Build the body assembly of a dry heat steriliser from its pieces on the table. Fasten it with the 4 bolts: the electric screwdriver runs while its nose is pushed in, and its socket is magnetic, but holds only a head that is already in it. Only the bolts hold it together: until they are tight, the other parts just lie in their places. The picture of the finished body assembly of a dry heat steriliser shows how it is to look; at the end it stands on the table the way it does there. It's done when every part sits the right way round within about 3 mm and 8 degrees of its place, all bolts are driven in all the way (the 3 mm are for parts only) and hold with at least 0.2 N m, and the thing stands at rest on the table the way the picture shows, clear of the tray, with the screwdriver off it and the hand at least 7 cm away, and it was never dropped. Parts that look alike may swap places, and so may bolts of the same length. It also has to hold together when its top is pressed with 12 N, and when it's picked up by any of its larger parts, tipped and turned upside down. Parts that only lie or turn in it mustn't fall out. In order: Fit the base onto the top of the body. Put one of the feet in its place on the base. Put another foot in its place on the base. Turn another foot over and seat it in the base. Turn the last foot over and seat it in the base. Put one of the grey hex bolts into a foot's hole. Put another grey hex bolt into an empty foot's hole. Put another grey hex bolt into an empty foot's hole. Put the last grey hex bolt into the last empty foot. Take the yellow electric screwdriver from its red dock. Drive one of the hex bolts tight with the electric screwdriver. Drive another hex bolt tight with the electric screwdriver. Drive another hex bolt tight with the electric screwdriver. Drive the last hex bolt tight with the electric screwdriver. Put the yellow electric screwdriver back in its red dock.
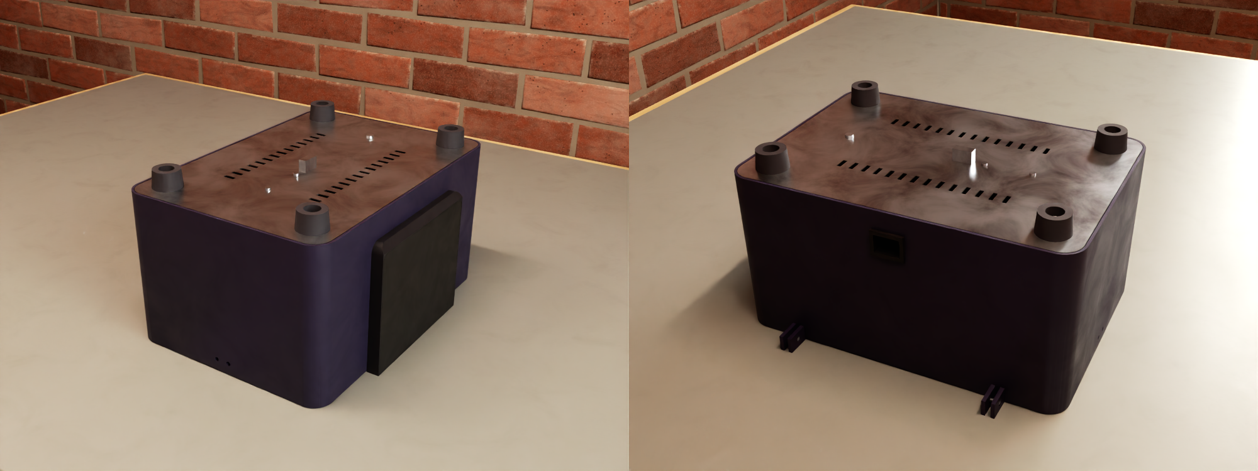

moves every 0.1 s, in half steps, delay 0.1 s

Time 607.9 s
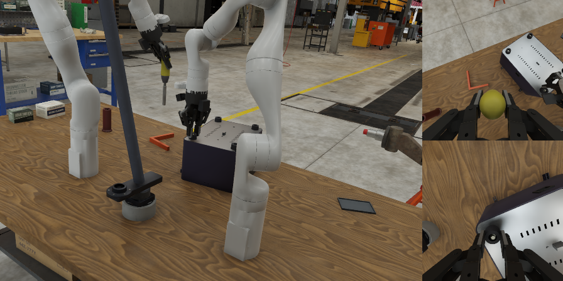C520 R496609566500600500573500569026e535487511 L465559614543586525552499414034e371483542

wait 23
R500500500500500500515
R500500500500500500514
hold
hold
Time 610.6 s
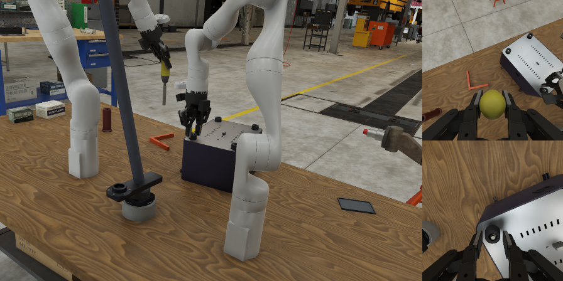C520 R496609566500600500573500569040e535487511 L465559614543586525552499414034e371483542

hold
R500496500 L499494499
R500492500 L497488500
R500480500 L499476499
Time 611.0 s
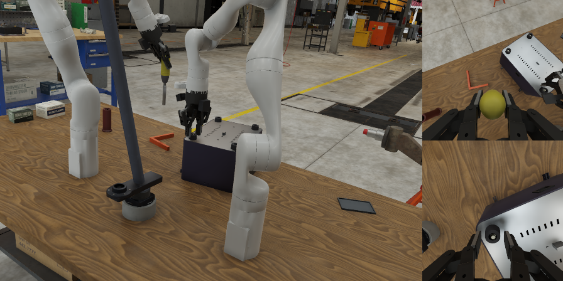C520 R496608566500600500573500569040e535487511 L464558614543586525551499414034e371483542

R500470500 L500466497
R505462497 L508460488
R518460492 L517464478
R537462485 L530478460
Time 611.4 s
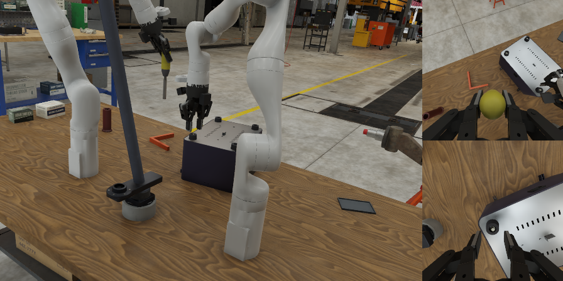C520 R497601565500600501573500569040e536485506 L466551612543586525551499414034e370483541

R557470478 L539496444
R576478471 L548512428
R590484465 L553522419
R598488461 L556524416
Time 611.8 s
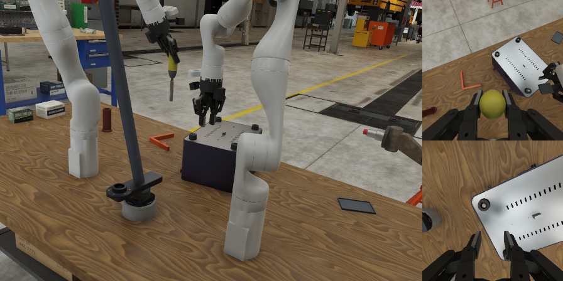C520 R512595560500600501573500569040e542481494 L475553598543587526552500414034e371483541

R601490461 L556524416499500499500
R601490464 L556524416
R600488466 L557524414
R600488466 L555524420
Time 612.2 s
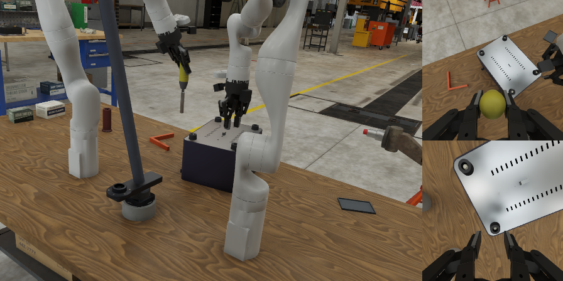C520 R533593552500600501573500569040e544478481 L487558580543587526552499415034e376481543

R600486463 L551524427
R600488460 L539526441
R598488461 L528524456
R601490461 L517518475
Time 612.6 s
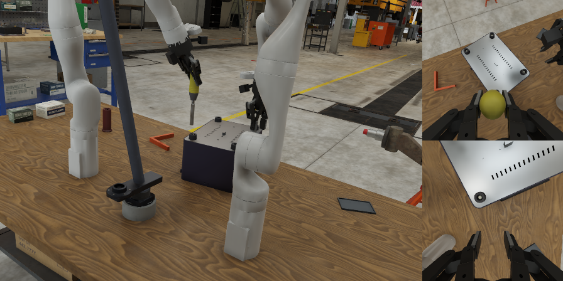C520 R554591544500600501573500569040e543477472 L496564567543586526552499415034e384479548

R604492461 L508514488
R605490462 L501508496
R604486464
R604484464
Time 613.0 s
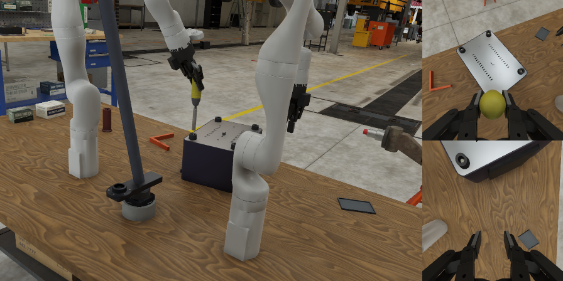C520 R576588535500600501573500569040e543477470 L497566566543586525552499415034e385478549

R603486463
R601488461
R600488460
R600490460
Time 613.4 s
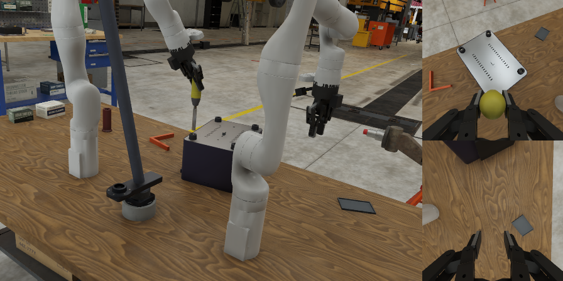C520 R597585527500600501573500569040e547477472 L497566566543586525552499414034e385478549

R601492461
R589494466
R572496473
R548496481
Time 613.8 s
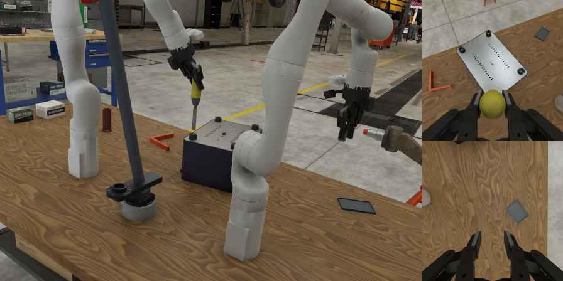C520 R615584520500600501573500569040e555479475 L497566566543586525552499414034e385478549

R530498487
R514500493
hold
hold
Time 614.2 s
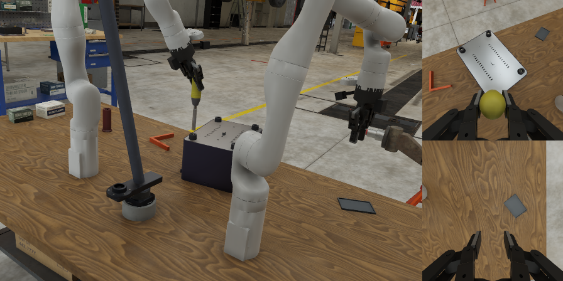C520 R619584518500600500573500569040e557479476 L497566566543586525552499414034e385478549

hold
hold
hold
hold
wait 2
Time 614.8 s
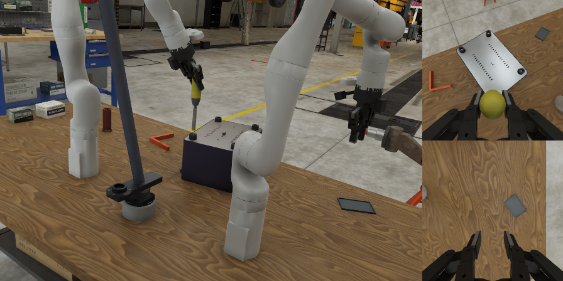C520 R619583518500600500573500569040e557479476 L497566566543586525552499414034e385478549

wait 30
L500502500
L500508500
L499512499
L499512499
L499510499
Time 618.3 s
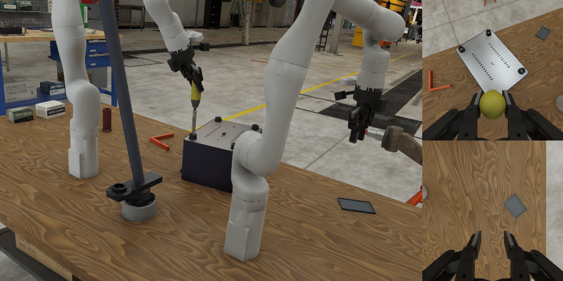C520 R619583518500600500573500569040e557479476 L497568566543586525552499414034e386478549

L499506501
hold
hold
hold
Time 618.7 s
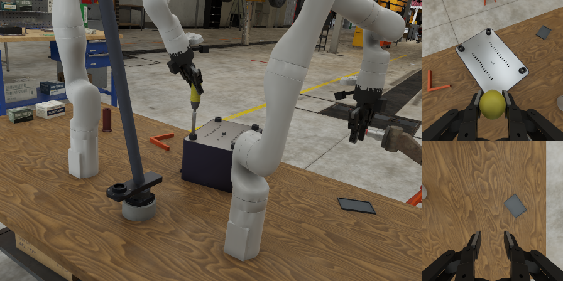C520 R619583518500600500573500569040e557479476 L496569566543586525552499414034e386478549

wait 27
L500500500
hold
L501500499
L501500499
hold
L500500500
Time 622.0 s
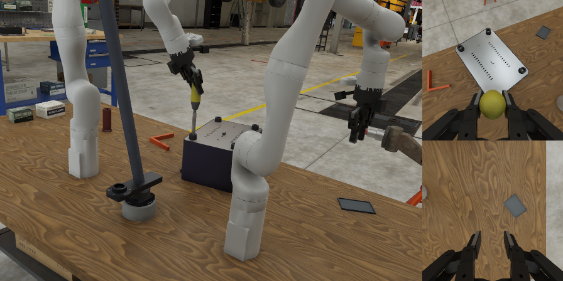C520 R619583518500600500573500569040e557479476 L497569566543586525552499414034e386478550

L500502500
hold
hold
L499502499
hold
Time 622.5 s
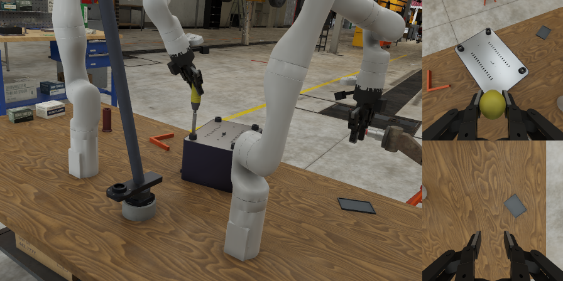C520 R619583518500600500573500569040e557479476 L497570566544586525552499414034e386478550

hold
L500502500
hold
hold
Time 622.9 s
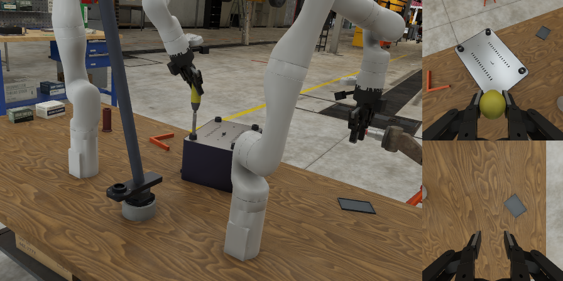C520 R619583518500600500573500569040e557479476 L497570566544586526552499414034e386478550

hold
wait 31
L499500501
L499498501
hold
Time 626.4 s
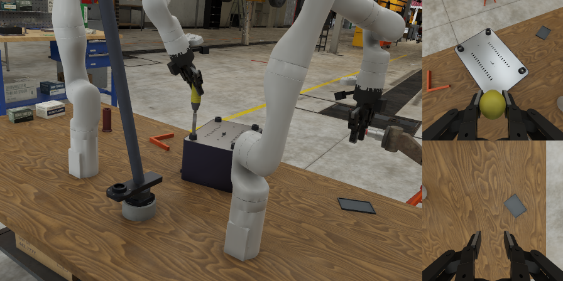C520 R619583518500600500573500569040e557479476 L497570566544586525552499414034e386478550

L499496499
hold
L500496500
L501494501
